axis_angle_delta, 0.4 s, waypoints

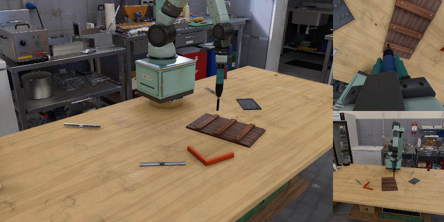R 331 41 204, 0 -1 -100, 65 -76 0, 36. Camera 1220 -1065 647, -69 60 -40, 66 75 0

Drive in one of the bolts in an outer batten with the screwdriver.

position: 0.1 -0.2 -1.3; rotation: 0.20 -0.41 -0.89 0.1; gripper: 2.6
